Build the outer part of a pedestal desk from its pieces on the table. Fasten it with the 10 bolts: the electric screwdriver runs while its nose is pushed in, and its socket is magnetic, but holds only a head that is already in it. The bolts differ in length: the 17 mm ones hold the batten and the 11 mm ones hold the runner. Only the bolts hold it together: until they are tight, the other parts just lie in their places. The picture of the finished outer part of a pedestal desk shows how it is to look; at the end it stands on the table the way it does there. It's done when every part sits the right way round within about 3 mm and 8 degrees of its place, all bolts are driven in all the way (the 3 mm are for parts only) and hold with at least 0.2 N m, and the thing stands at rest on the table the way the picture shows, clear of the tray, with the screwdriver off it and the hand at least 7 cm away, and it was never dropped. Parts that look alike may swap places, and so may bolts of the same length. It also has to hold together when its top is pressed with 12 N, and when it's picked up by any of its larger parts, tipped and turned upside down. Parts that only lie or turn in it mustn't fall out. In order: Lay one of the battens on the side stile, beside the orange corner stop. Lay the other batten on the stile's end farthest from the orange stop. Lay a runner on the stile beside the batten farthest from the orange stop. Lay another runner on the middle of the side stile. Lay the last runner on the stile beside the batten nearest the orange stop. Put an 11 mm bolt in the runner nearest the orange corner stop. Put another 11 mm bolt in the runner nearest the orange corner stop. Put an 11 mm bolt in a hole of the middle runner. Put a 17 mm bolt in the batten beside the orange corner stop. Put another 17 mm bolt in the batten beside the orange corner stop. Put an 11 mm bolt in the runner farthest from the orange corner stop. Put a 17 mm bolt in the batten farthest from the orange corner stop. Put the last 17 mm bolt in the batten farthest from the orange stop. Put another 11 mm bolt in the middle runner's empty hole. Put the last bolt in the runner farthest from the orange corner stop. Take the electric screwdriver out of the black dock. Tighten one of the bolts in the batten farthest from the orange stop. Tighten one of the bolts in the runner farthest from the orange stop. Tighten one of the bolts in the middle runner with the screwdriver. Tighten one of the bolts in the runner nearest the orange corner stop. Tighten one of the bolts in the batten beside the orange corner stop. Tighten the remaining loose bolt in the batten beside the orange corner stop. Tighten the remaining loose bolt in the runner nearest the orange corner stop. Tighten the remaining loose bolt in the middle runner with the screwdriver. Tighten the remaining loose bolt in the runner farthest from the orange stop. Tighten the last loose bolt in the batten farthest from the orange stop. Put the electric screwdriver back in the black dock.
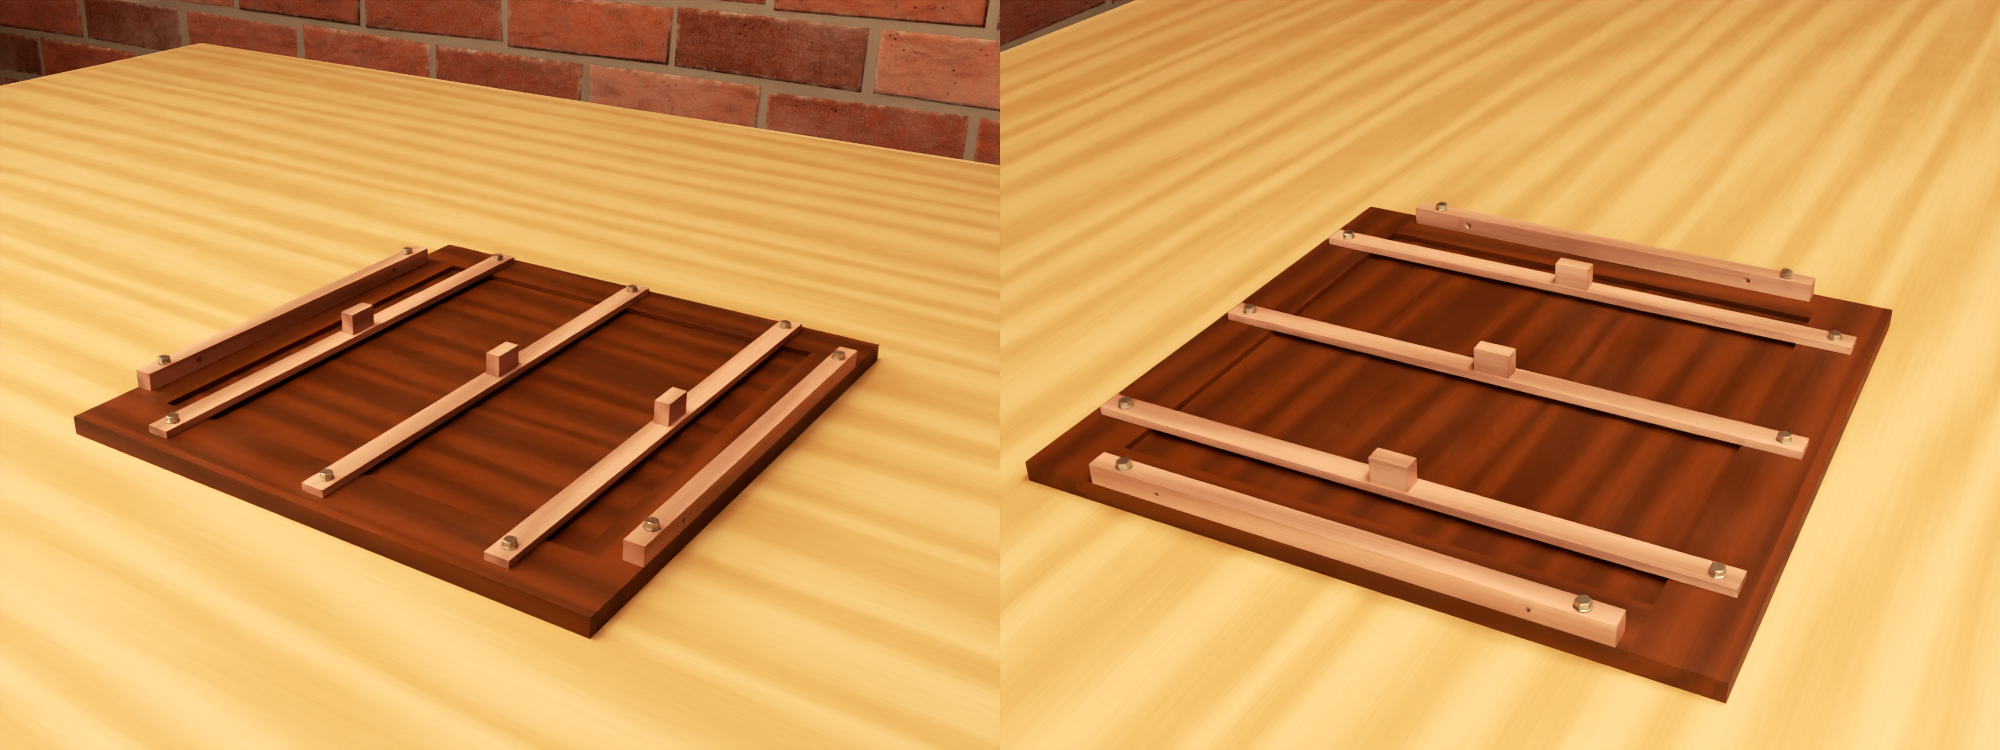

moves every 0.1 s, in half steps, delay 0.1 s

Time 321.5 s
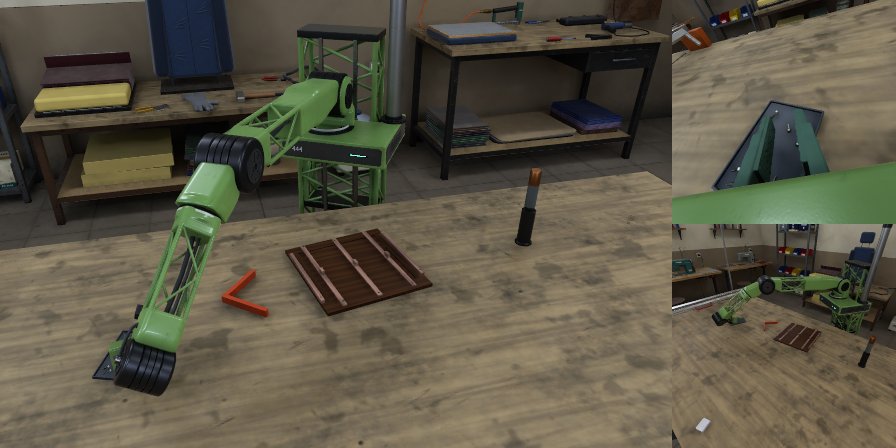C530 R383709490460540582590500543026e438624532

hold
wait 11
R500502500500500500495
R498508504500498500500
R498514507500498500493
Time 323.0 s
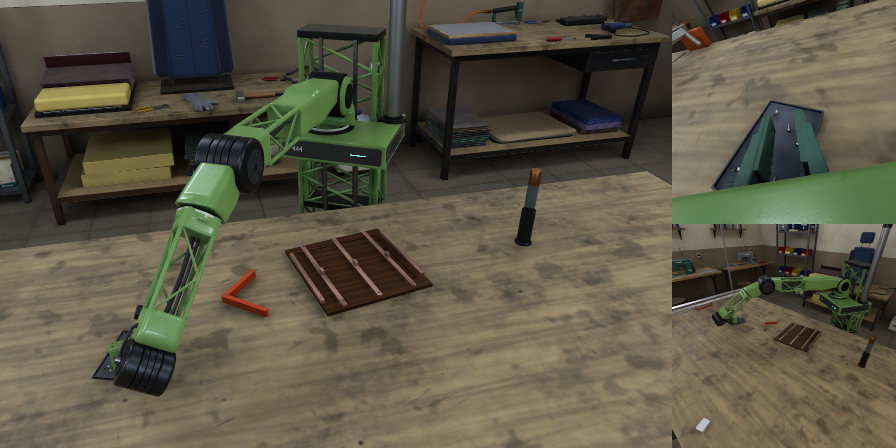C530 R383710490460540582590500543022e438624532

R497518508500498500500
R497522508500498500500
R498520507500498500500
R498516504500498500500
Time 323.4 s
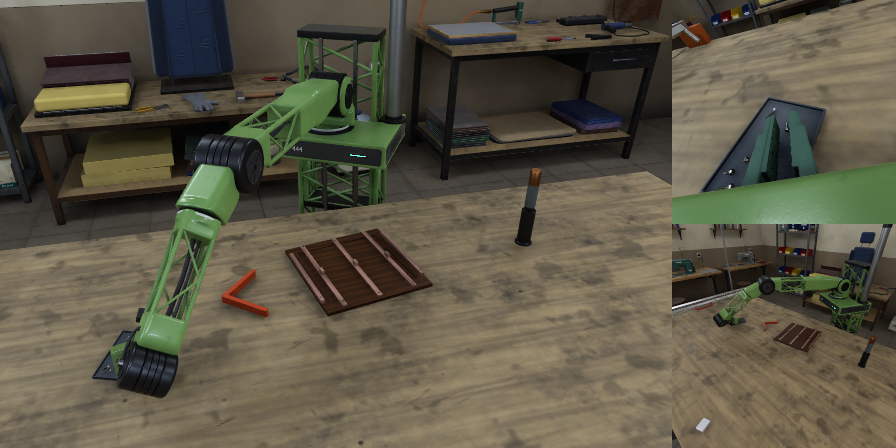C530 R382713491459540582589500545015e438624532

R498510501
R500504500500500500503
R500504500500500500497
R500504500500500500493
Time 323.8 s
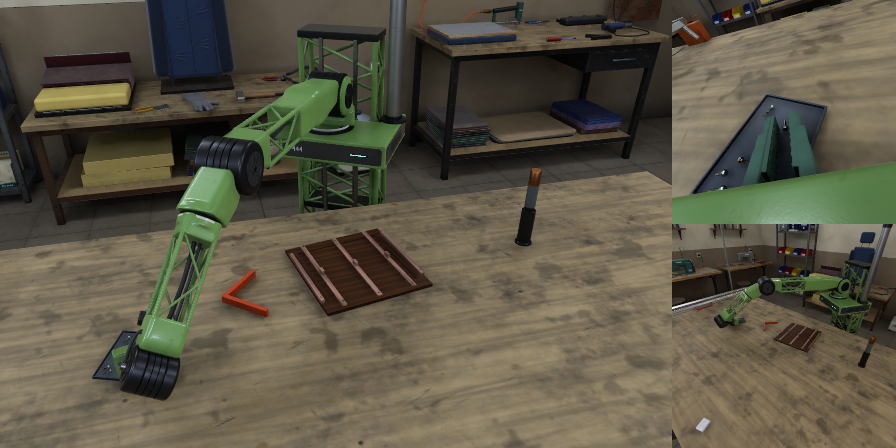C530 R382715492458540582589501545015e438625532

R500504500499500498483
R500500500
R500502500
hold
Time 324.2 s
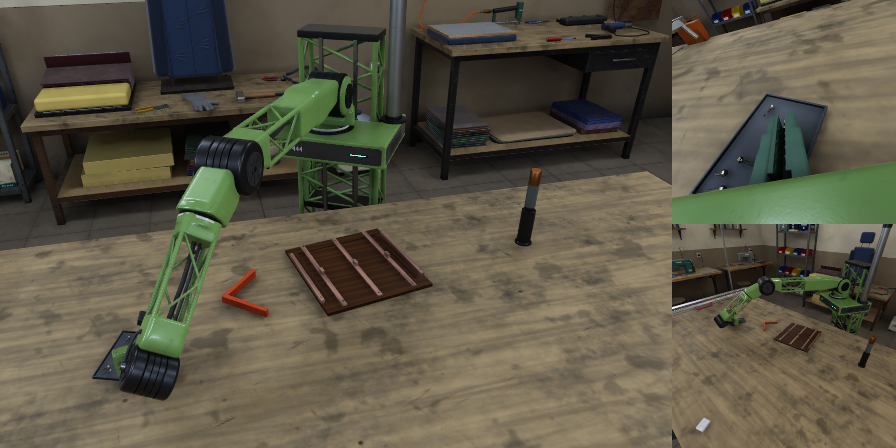C530 R382716492458540581589500545006e437625532

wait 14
R500502500
R500496500
R500488500
R500468500
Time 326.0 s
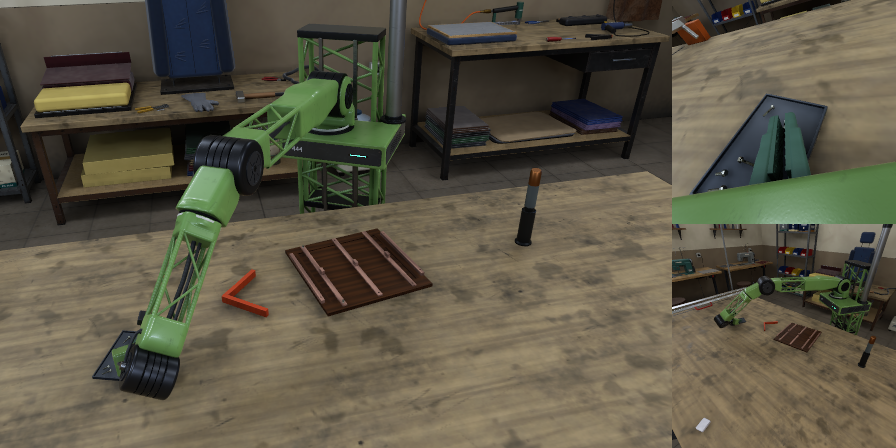C530 R382715492458540581589500546006e437625532

R500452500
R500442500
R500440500
R500452500
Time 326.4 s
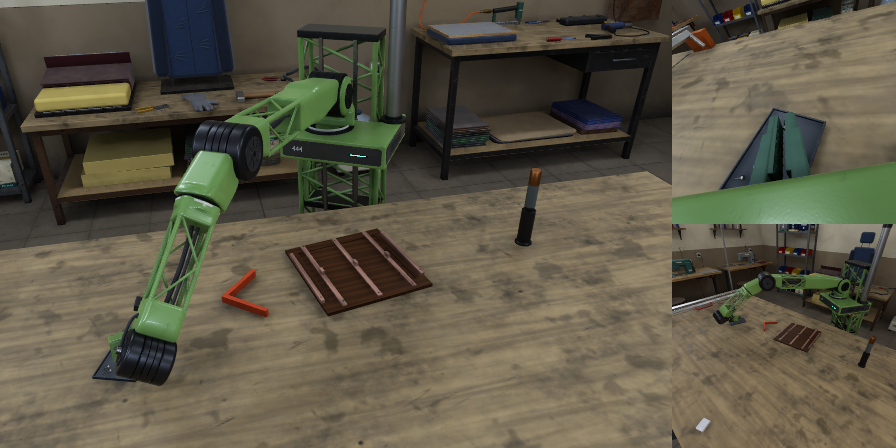C530 R382705492458541581589500546006e438617533

R499466498
R500484500
R500494500
hold
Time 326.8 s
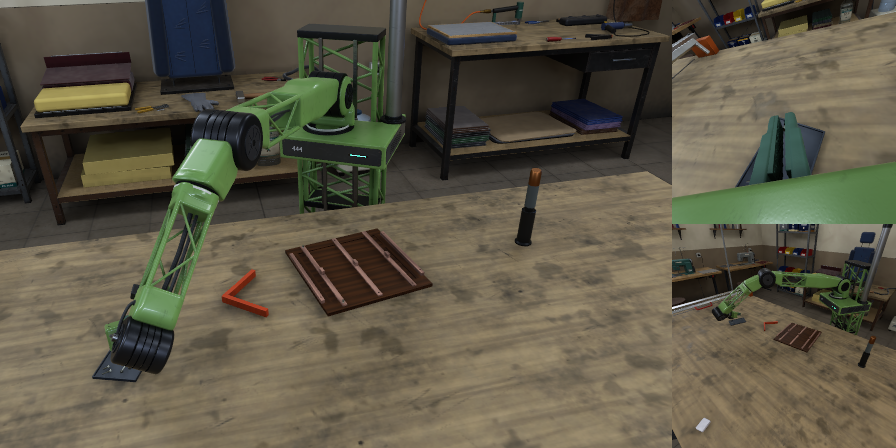C530 R382699492458541581589500545006e438611534

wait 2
B499501500
B498504499
B495509497
B491514495
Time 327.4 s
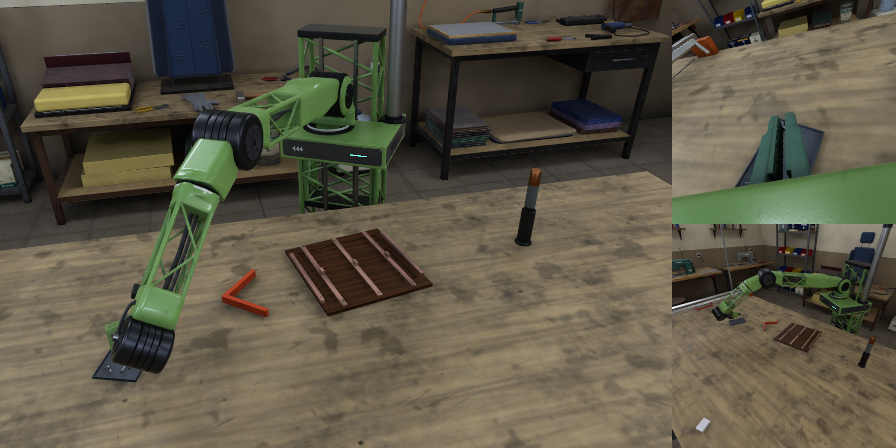C530 R382699492458541581589500545006e438611534

B488519493
B486524492
B483528491
B479532489
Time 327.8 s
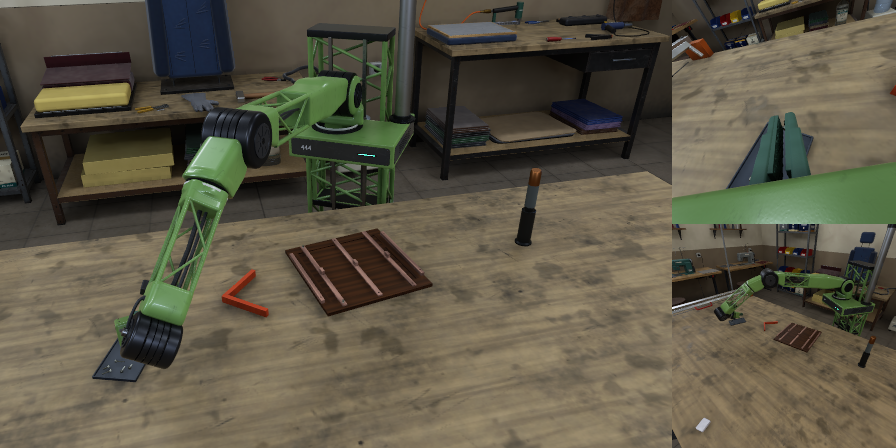C530 R387699496460541582590500544006e444611537

B477536488
B474539486
B471542485
B469546484
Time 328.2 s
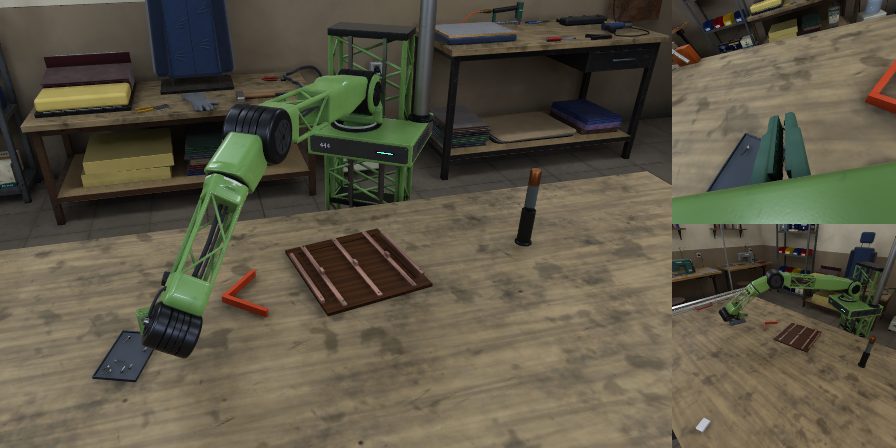C530 R396699505463541584591500541006e455611543

B466549484
B463551483
B461553481
B459555480
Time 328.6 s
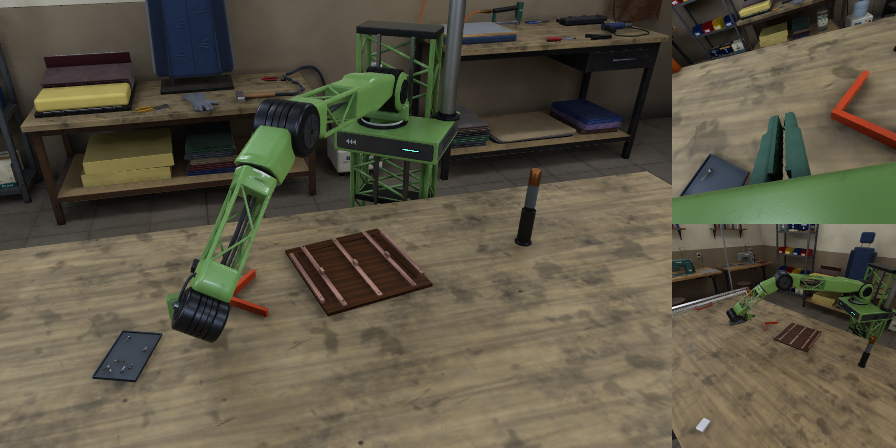C530 R410699517467541585593500536006e471611553

B456556480
B454557479
B453557479
B451557479
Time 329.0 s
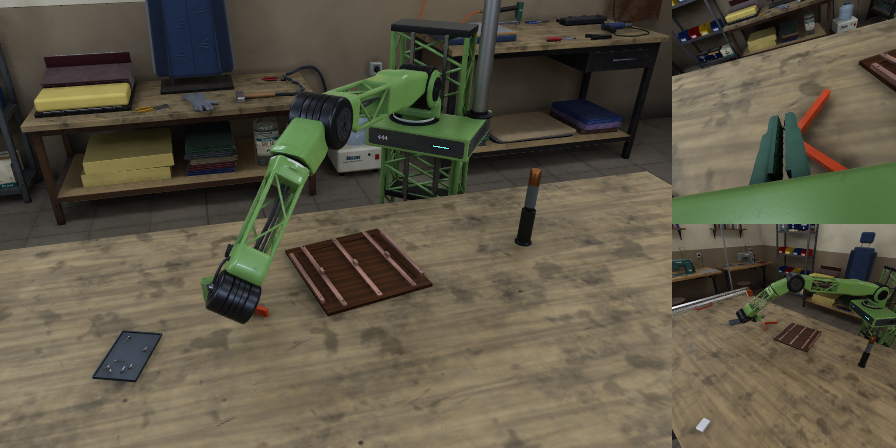C530 R428699533472541587595500530006e490611565

B450556479
B449556478
B448554479
B448553479
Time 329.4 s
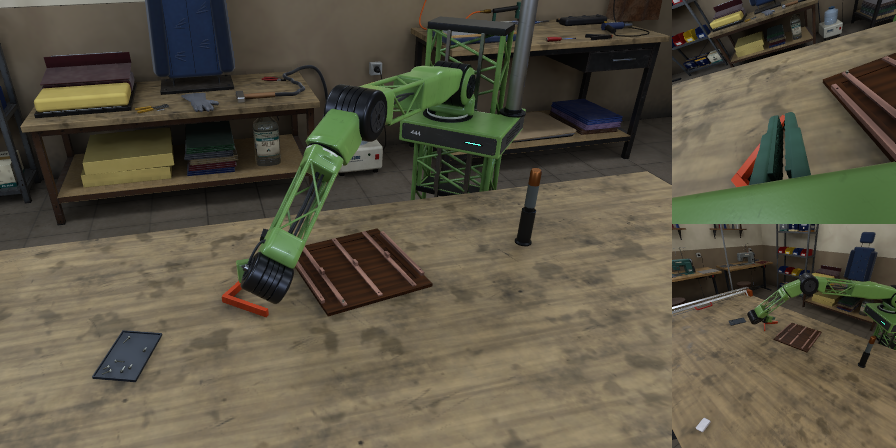C530 R447699550478541589597500524006e511611578

B449551480
B449549480
B450547480
B451544481
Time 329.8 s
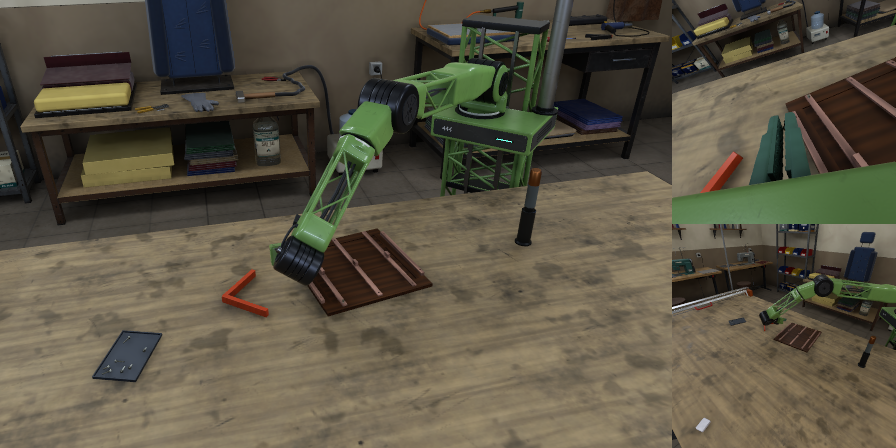C530 R466699567483541590598500518006e532611591

B453541482
B455539483
B457536484
B460532486
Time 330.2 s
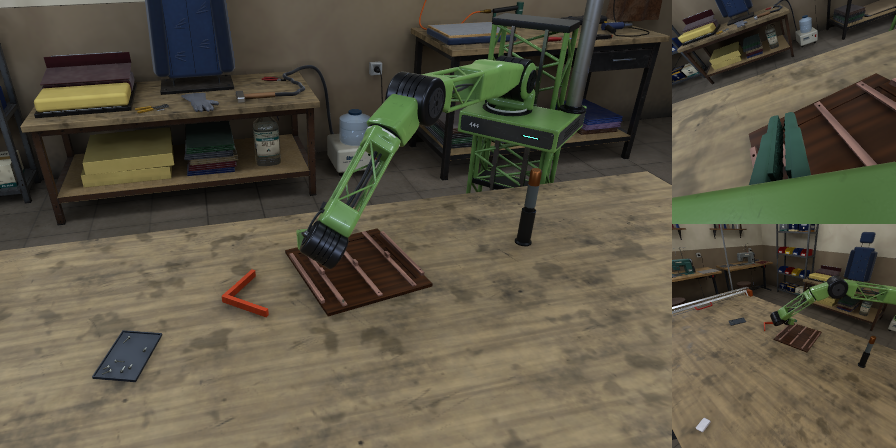C530 R483699583488541591599500513006e550611604

B463529487
B467526488
B470523489
B474519491
